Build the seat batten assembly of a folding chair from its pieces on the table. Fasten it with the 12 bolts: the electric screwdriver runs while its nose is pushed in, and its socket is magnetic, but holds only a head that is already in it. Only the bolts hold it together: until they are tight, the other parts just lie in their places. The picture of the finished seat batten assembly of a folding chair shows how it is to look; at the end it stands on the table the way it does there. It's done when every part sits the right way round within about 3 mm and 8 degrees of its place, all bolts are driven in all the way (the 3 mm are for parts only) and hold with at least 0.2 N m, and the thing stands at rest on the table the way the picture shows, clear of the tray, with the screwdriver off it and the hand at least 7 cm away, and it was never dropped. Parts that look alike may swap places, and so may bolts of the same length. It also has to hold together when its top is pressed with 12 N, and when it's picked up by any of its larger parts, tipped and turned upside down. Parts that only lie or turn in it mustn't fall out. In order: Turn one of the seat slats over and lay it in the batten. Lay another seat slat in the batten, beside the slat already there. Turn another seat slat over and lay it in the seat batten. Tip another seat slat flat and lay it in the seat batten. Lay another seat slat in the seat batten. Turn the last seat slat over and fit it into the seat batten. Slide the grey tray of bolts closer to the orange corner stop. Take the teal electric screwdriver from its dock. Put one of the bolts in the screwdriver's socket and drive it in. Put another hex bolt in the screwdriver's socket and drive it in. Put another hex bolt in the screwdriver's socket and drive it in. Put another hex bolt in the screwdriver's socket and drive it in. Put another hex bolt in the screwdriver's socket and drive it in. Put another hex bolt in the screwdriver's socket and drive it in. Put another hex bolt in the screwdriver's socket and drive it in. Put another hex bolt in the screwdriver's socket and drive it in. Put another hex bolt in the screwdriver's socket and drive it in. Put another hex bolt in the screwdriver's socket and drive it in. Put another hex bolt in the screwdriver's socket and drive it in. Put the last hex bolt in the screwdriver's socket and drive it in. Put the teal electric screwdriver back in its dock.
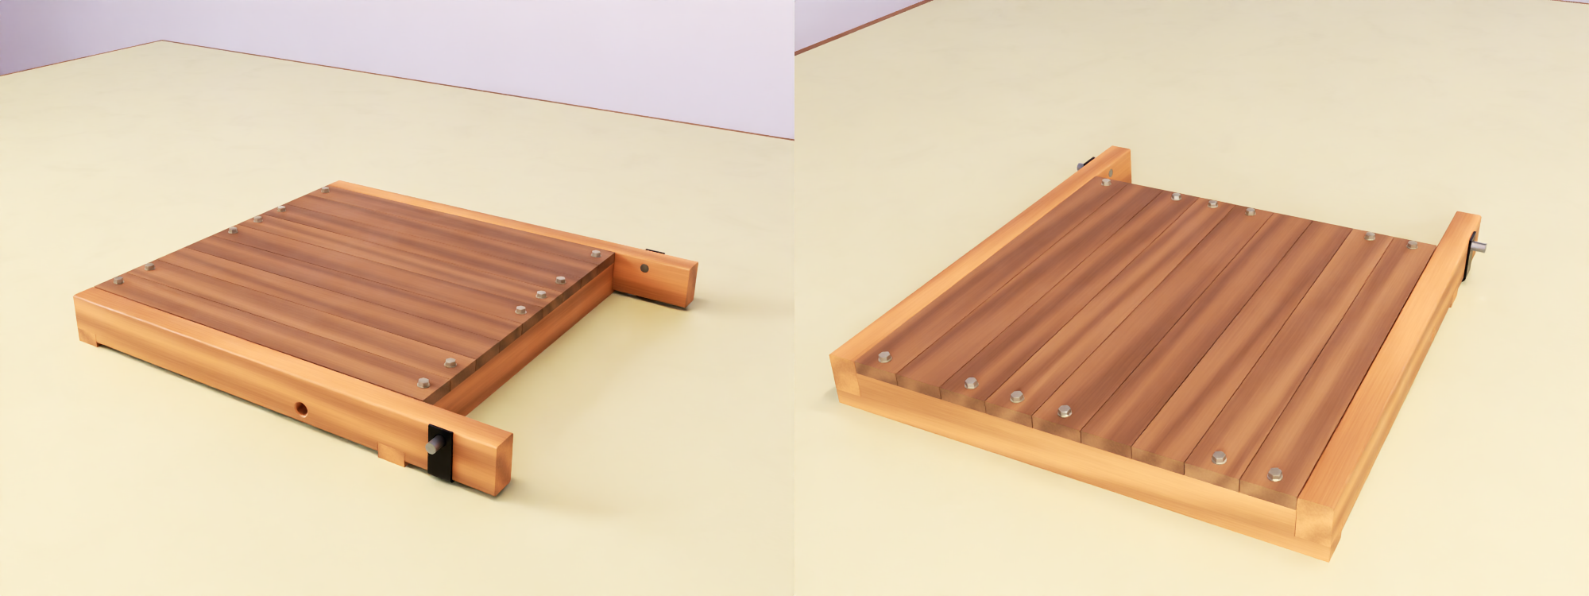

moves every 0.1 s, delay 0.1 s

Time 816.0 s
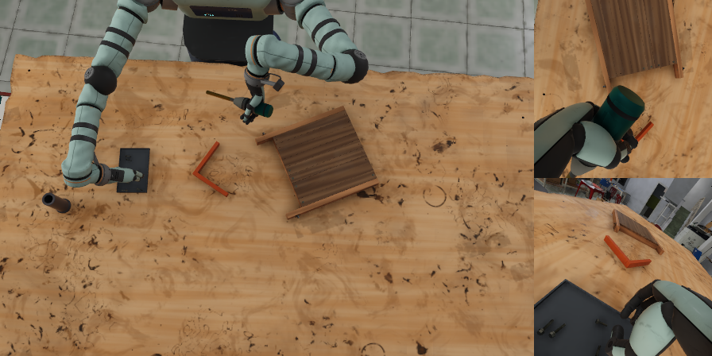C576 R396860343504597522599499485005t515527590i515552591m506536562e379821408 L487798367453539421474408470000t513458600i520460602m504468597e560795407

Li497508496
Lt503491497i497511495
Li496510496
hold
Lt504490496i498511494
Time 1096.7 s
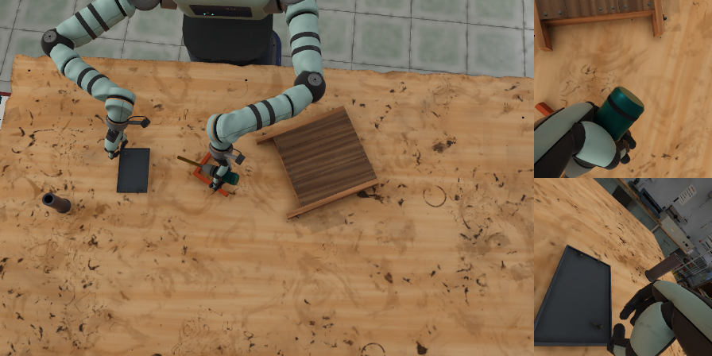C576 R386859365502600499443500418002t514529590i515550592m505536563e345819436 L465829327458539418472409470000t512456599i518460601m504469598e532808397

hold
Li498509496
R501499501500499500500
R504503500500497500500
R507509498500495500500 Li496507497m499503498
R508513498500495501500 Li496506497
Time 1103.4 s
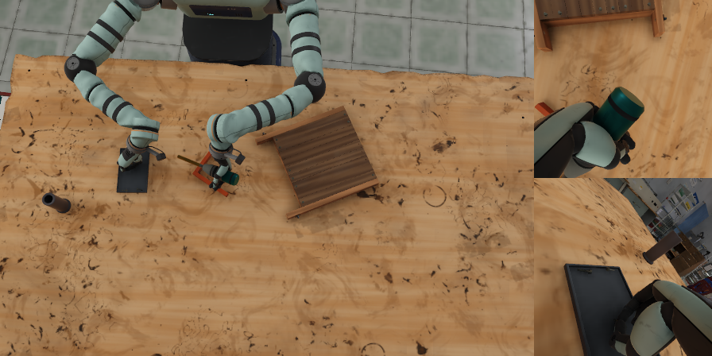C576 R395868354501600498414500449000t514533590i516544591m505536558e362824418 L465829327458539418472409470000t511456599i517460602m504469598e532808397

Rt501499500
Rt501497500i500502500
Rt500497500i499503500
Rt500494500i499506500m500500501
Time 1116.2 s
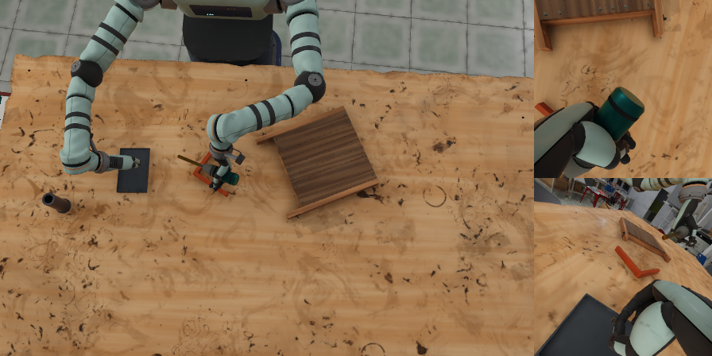C576 R396856353507597524599497484000t515532590i516543591m506536558e365826416 L465829327458539418472409470000t512455598i518460602m504469598e532808397

R506493502504517496500
R506495502504517496500i500499500
R506495503504518495500
R506494503504518495500
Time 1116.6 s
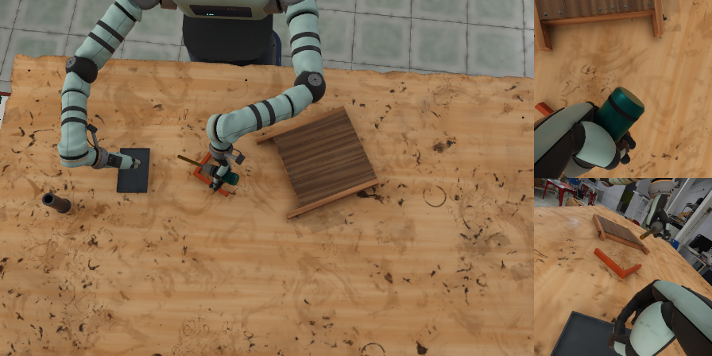C576 R399854353519595527591493460000t515532590i516543592m506536558e359828421 L465829327458539418472409470000t512455598i518460602m504469598e532808397

R506495502504517496500i500498499
R506495502504517496500
R507495503503518495500
R507495503503518496500
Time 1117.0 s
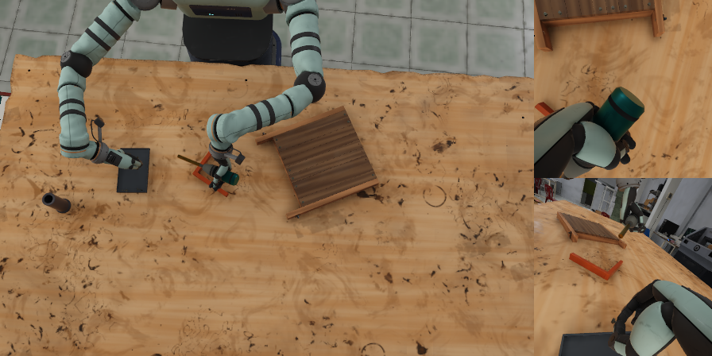C576 R402852354532591526576491436000t515532590i516543592m506536558e354830427 L465829327458539418472409470000t512455598i518460602m504469598e532808397

R507495502504517496500
R507494502504517495500
R507494503504518495500
R507495503504518496500
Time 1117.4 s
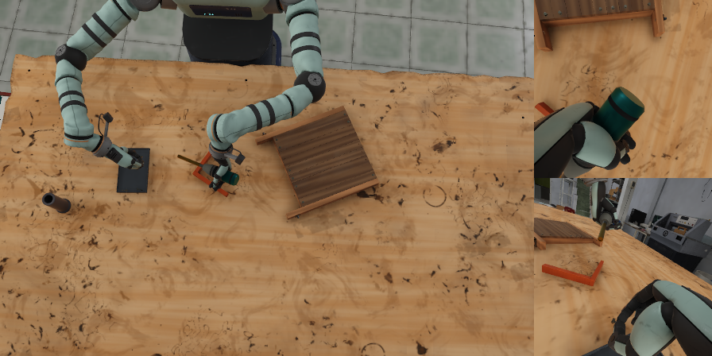C576 R405850354544587521555491417000t515532590i516543592m506536558e349830432 L465829327458539418472409470000t512455598i518460602m504469598e532808397

R507495503504517496500
R507495503504517496500
R507495503504517496500
R507494504503517496500
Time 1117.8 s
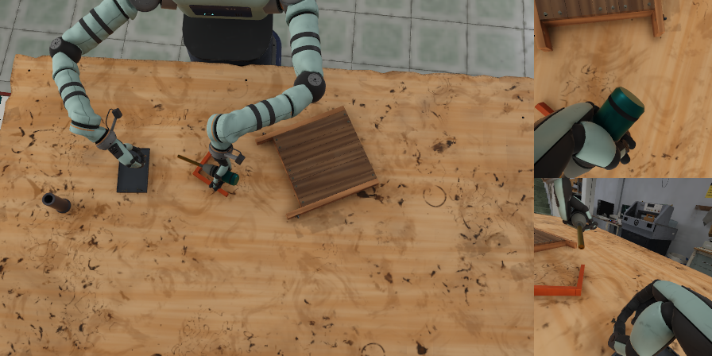C576 R408849355554583513531495405000t515532590i516543592m506536558e346827436 L465829327458539418472409470000t512455598i518460602m504469598e532808397

R507494504503518496500
R507495503504518495500
R507495503504517495500 Lt509489495
R507495503504517496500
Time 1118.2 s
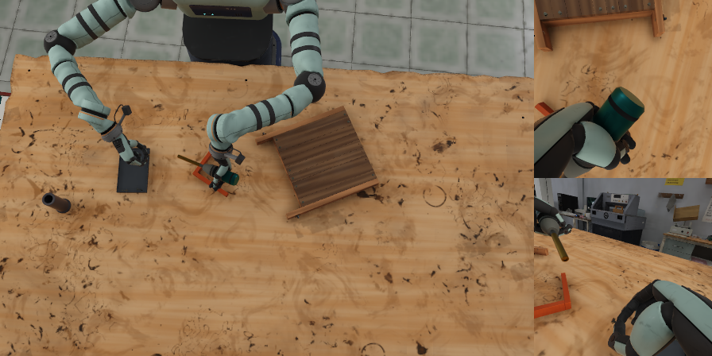C576 R411847355562579502504499400000t515532590i516543592m506536558e343824439 L465829327458539418472409470000t512455598i518460602m504469598e532808397

R507494503504518496500
R508493503504517496500
R507493504504517496500e504502494
R507495504504516497500
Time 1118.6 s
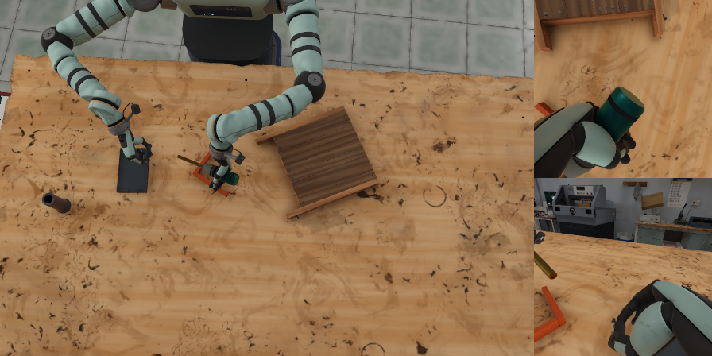C576 R414845356565575490477506403000t515532590i516543592m506536558e343822439 L465829327458539418472409470000t512456599i518460602m504469598e532808397

R506496503503513497500
R505496502502509498500
R503497501501505499500
R502497501500503500500
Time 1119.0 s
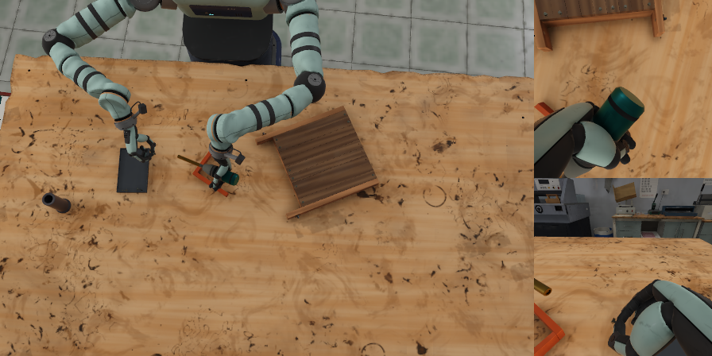C576 R416844356566573481461512409000t515532590i516543592m506536558e344822437 L465829327458539418472409470000t512456599i518460602m504469598e532808397

R501498501500501500500
hold
hold
hold
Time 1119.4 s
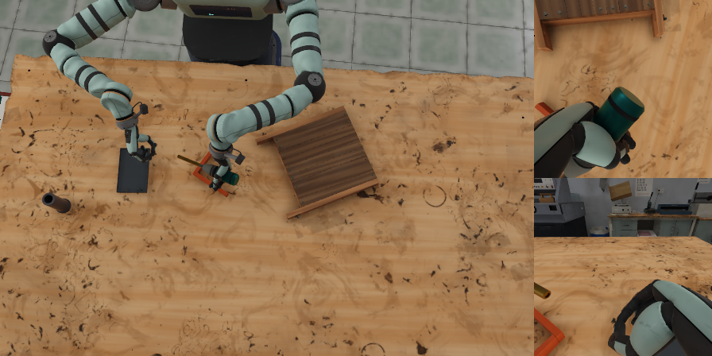C576 R416844356566573480460512409000t515532590i516543592m506536558e344822437 L465829327458539418472409470000t511456599i517460602m504469598e532808397

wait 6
Li499509495
hold
Lt509488494i499510495
Li499512494
Lt510488494i499511495
Lt508489494i498507497m499503498
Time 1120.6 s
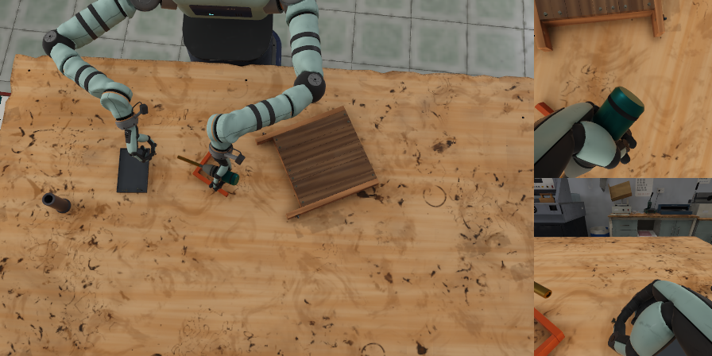C576 R416844356566573480460512409000t515532590i516543592m506536558e344822437 L465829327458539418472409470000t513455598i519459602m504469598e532808397

Li498505498
Li498507497
Lt507490495m499505497
Lm499505496
Rt499502499 Li497507497
Li497506497
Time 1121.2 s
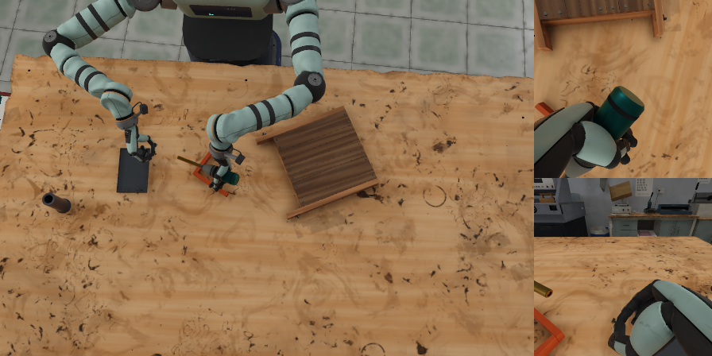C576 R416844356566573481460512409000t515532590i516543592m506536558e344822437 L465829327458539418472409470000t514455598i520459603m504470597e532808397

Li497507497m500504498
Rt500502499 Li497508496m500503498
Li497509496
Lm500503498
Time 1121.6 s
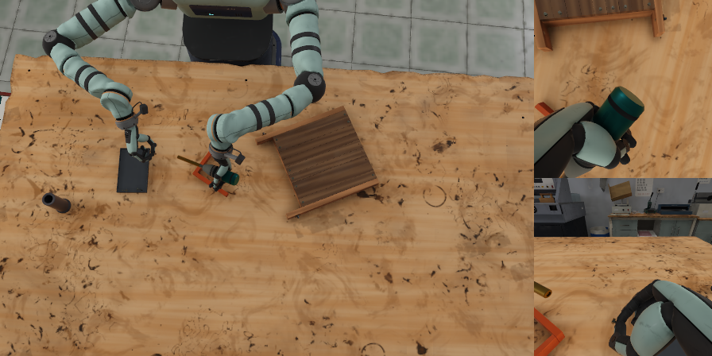C576 R416844356566573481460512409000t514532590i516543592m506536558e344822437 L465829327458539418472409470000t512455598i518459602m504470597e532808397

Li498511495m500502499
Li499512494
Li498510495m500502500
Li498508496
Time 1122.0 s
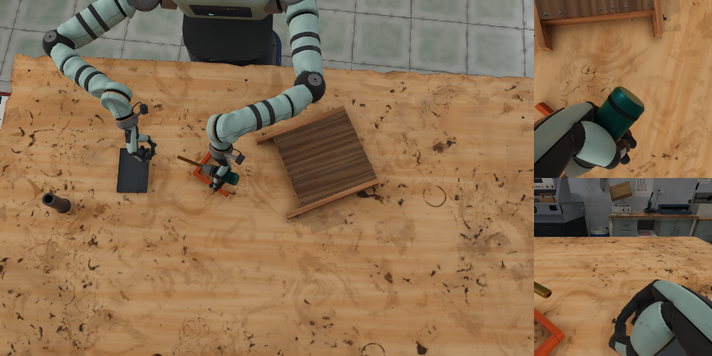C576 R416844356566573481460512409000t514532590i516543592m506536558e344822437 L465829327458539418472409470000t513455599i519460602m504470597e532808397

Li498507497
Rt501502499 Li497504499m499503498
Li497505497
Li497507496m499504497
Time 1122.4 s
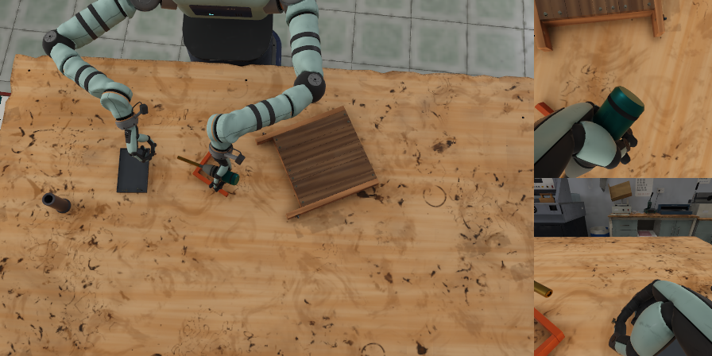C576 R416844356566573481460512409000t514532590i516543592m506536558e344822437 L465829327458539418472409470000t514455598i520458602m504469598e532808397

Li497509496m499504497
hold
Li497507497
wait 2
Li497509496
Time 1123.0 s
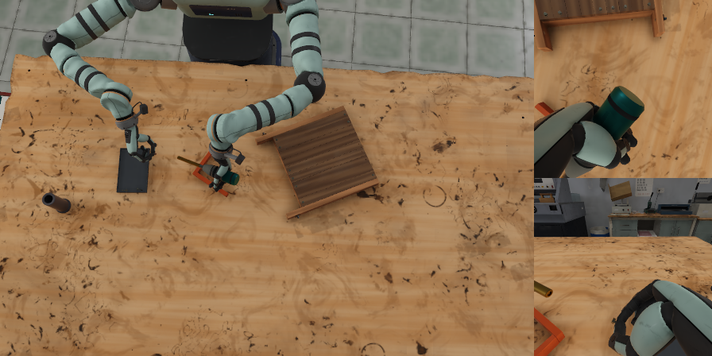C576 R416844356566573481460512409000t515532590i516543592m506536558e344822437 L465829327458539418472409470000t514455598i521459603m504470597e532808397

Lt506491496
Li496508496
Li496506497
R504496501502500499500 Li496508496
R508495500504500499500 Lt506490495i497511495m500503498
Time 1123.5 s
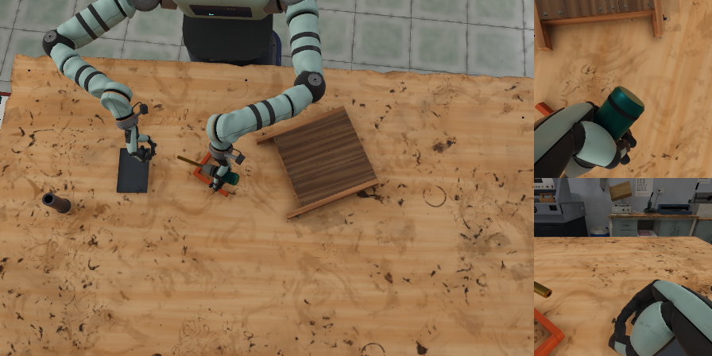C576 R417844356566573482460514409000t515532590i516543592m506536558e345822436 L465829327458539418472409470000t513455599i519459603m504470597e532808397

R514492499508499498500
R520489499512499496500 Li497510495
R523488498514499496500 Li497508496m500502499
R523488498514498496500 Li496507496
